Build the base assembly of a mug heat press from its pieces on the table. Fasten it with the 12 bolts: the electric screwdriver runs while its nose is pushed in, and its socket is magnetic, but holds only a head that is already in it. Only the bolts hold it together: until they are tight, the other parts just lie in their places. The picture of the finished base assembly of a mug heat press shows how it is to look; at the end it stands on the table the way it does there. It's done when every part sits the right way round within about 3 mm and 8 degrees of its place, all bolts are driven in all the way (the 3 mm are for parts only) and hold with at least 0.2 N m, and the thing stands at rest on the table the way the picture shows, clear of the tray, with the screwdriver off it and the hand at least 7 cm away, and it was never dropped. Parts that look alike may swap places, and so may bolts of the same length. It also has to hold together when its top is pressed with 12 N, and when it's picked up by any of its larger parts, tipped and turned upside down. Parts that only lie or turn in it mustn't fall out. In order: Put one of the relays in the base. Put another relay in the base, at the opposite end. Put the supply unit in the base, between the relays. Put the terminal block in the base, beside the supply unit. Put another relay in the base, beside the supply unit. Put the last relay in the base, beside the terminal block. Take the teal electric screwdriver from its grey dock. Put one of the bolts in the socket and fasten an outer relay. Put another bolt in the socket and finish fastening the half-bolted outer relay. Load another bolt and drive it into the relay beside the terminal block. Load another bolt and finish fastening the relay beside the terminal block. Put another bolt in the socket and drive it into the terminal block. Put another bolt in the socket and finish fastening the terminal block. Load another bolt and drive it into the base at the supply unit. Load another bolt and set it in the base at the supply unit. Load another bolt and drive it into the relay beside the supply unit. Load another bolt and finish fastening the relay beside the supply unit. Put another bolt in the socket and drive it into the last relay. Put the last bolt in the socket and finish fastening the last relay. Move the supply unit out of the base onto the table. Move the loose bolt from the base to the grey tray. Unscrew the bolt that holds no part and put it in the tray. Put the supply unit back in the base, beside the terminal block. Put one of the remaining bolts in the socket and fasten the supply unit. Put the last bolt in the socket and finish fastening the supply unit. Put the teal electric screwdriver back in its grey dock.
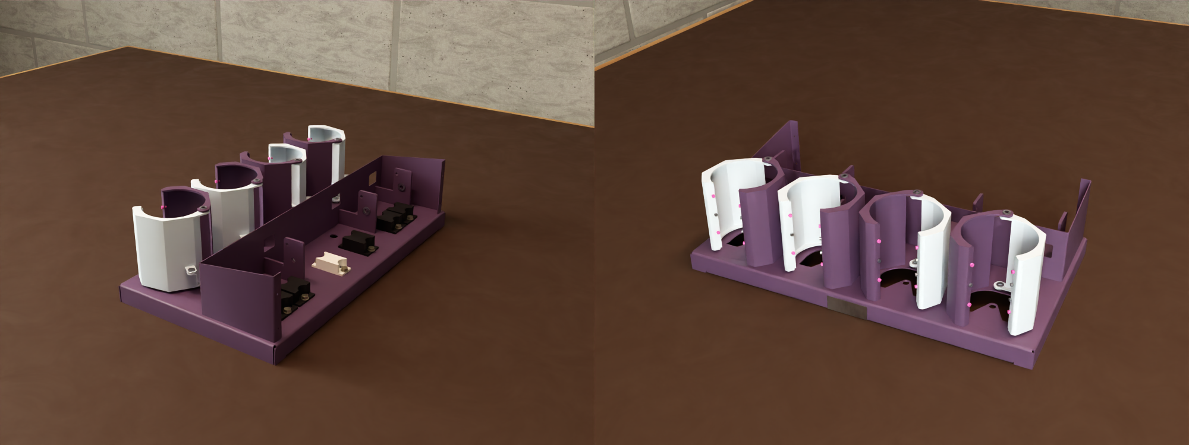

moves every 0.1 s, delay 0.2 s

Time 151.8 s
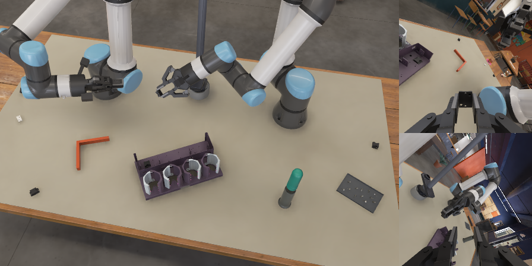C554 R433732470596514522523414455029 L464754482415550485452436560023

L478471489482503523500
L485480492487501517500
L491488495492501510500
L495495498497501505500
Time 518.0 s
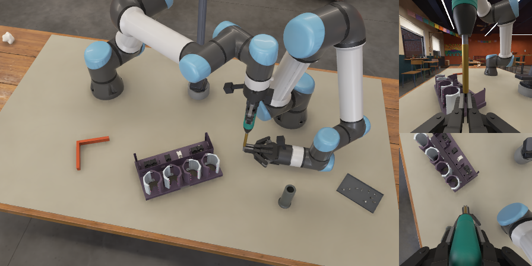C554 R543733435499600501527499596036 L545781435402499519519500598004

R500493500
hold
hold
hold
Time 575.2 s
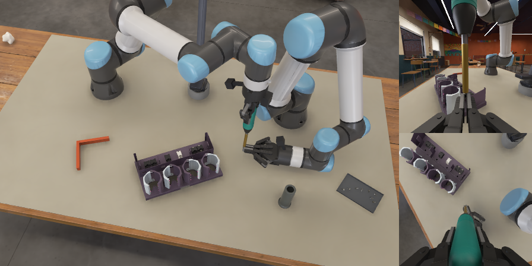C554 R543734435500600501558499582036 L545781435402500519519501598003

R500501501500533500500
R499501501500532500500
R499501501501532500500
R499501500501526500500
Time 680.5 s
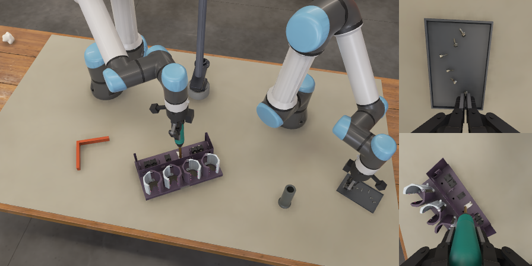C554 R483766442500600501527499596036 L642810412495600504441500420002

hold
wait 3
R500503501 L499501500500500500490
R500498501 L499492500
R500492500 L499481500500499500500
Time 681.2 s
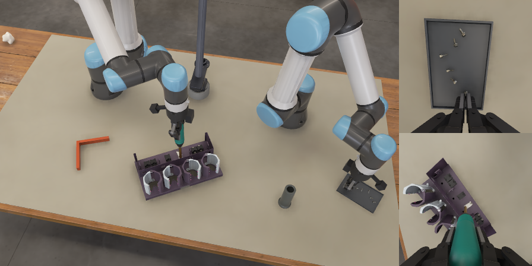C554 R483766442500600501527499596036 L642810412495600504441500420002

R500483500 L493473502502491503500
R500470500 L483472504504481507500
R501457500 L473478506507471511500
R504451500 L466488508510463514500
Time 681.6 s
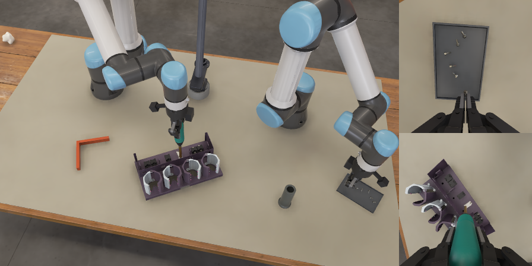C554 R483763442501600501527499596036 L641803412493600504445500416002

R517455499 L462493510513460515500
R533465496 L463493509516460515500
R545475495 L463493509519460514500
R550480495 L462493509521461514500
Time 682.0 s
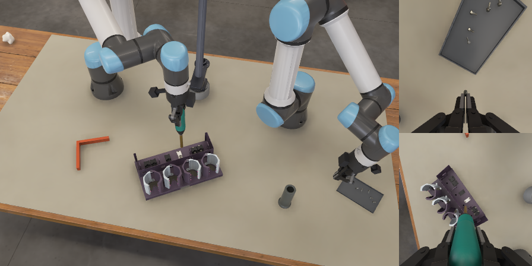C554 R486744442501600501527499596036 L627796416473596508492506400002

R551482495 L461493510523463514500
R551483495 L462493510526464514500
R551483494 L462493509529465513500
R550483494 L463492508530468512500
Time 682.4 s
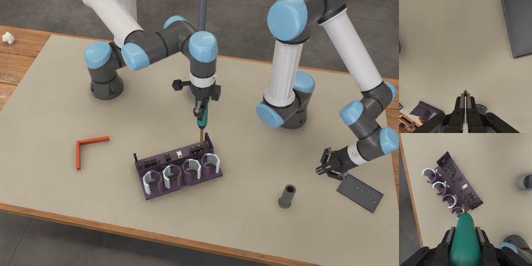C554 R507734439500600501527499596036 L611793420449585512543538418002

R550483494 L462492508532470512500
R549484495 L470494507528476510500
R533489497 L485497504515487506500
R512496499 L496499501504496503500
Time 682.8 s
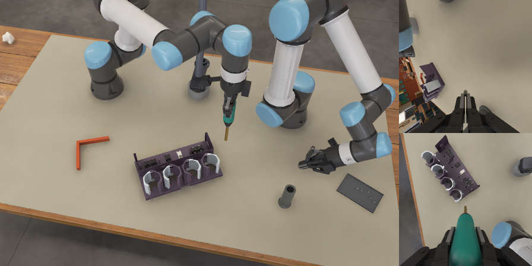C554 R528727437500600501527499596036 L594790423429568516563572470002

R501498500
hold
hold
R500499500
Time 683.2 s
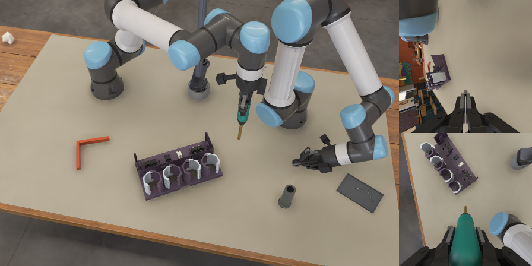C554 R537724436501600501527499596036 L591789424423562517561578487002

hold
L499500500502499500500
L495499501506496501500
R503500499 L487498503512492503500
R513505498 L475496506524485507500
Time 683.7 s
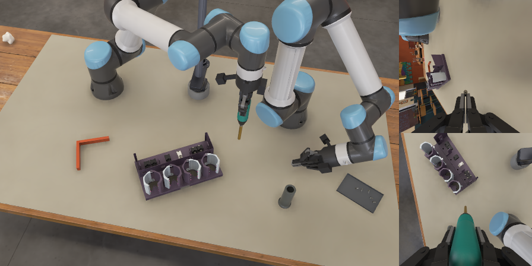C554 R537724436501600501527499596036 L590789424423562517561579490002

R519510498 L466493508534480510500
R512513499 L464492508539480510500
R503510500 L464492508540482510500
R500505500 L463491509541484510500
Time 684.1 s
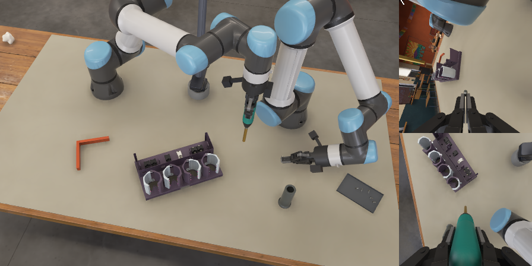C554 R542728436500600501527499596036 L578787427413546519550579535002

L463491509543486510500
L465491508542490510500
R500499500 L468492507539493510500
L473494506533495508500
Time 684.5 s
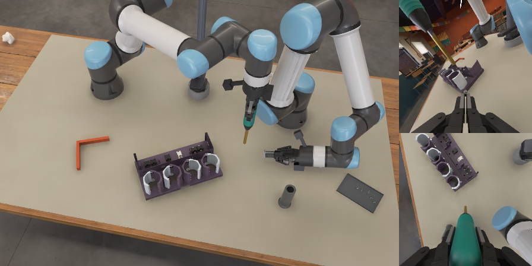C554 R543730436501600501527499596036 L563783431404521520528545585002

L478495505525497506500
L483497504516498504500
L487499503509499502500
L490499503504500501500
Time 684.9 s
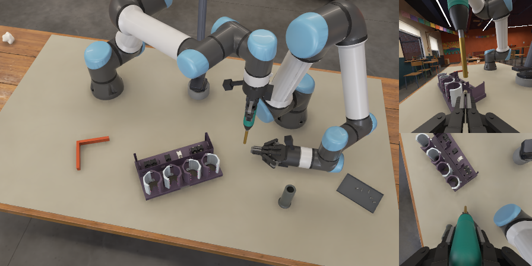C554 R543730436501600501527499596036 L551781434402502520520506598002

L491499502502500500500
L491500502
L492500502
L496500501
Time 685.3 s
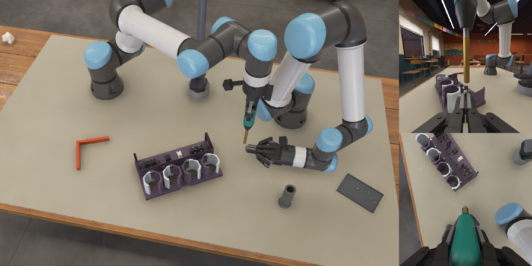C554 R543730436501600501527499596036 L547780435402500519519500598002

hold
hold
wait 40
R500503500
R500506499499500501500
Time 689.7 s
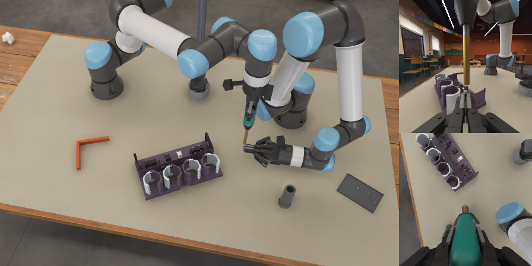C554 R543730436501600501527499596036 L545781435402500519519500598002

R500506499
R500503500
R500501500
R500501499
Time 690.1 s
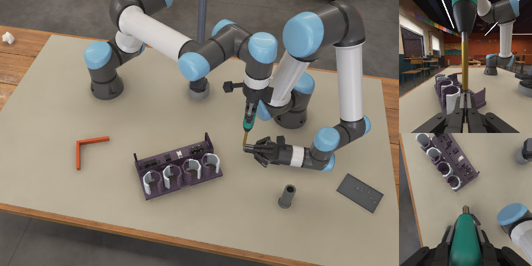C554 R543733435500600500527500596036 L545781435402500519519500598002

hold
R501501499 L500499500
R502501500500500500500
hold
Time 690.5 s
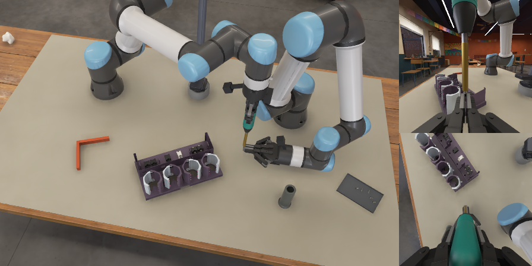C554 R543733435500600501527499596036 L545781435402500519519500598002

R501501500
hold
hold
R499500500
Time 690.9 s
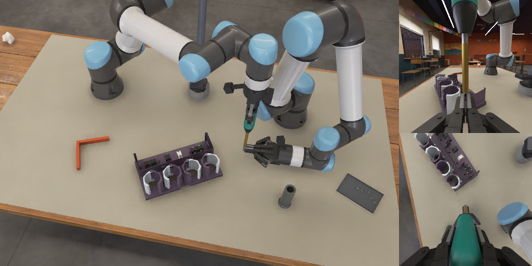C554 R543733435500600501527499596036 L545781435402500519519500598002

hold
hold
hold
hold
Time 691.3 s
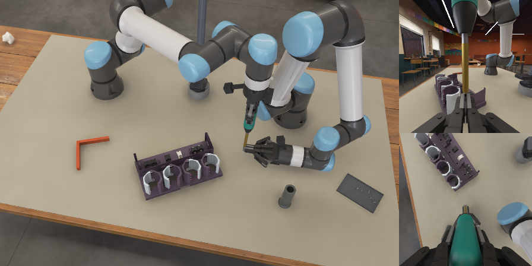C554 R543733435500600501527499596036 L545781435402500519519500598002

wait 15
R500500500
R500499500
R500497500 L500499500500500501508
R500496500
R501496500 L500501500500500501500
R502498500
R502500500
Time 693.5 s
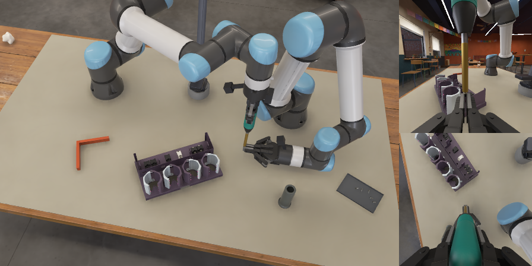C554 R543733435500600501527499596036 L545780435402499519519500598003

R501502500
R501502500
R500502500
hold
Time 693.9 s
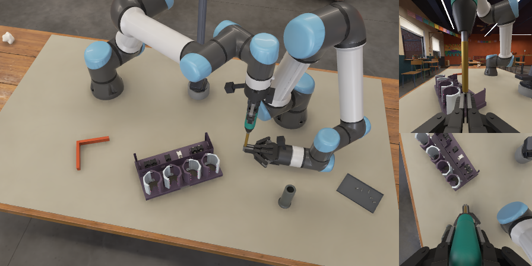C554 R544733435500600501527499596036 L545781435402499519519500598003

R499499500
R498498500
R497499500500508500500
R497501500500518500500
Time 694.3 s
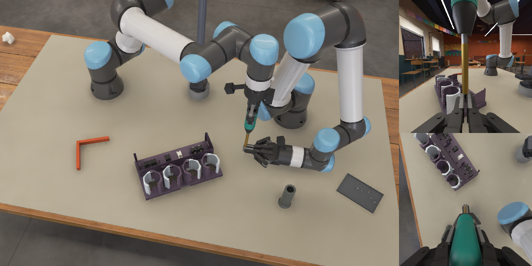C554 R544733435500600501527499596036 L545781435402499519519500598004

R499501500500529500500
R499501500500538500500
R500501500500542500500
R501500499500544500500
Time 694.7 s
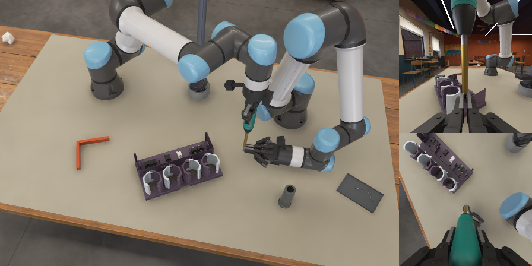C554 R543734435501600500551499586036 L545781435402499519519500598004

R501500500500545501500 L500499500
R500500501500544500500
R499501501500533500500
R499501500500517500500
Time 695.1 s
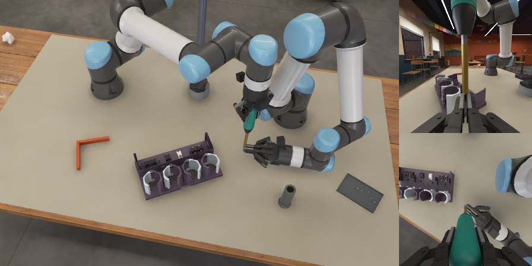C554 R543734435500600500593500537036 L545781435402499519519500598003

R499501500500492500500
R499500499500467500500
R500500499500455501500
R501501500500453501500
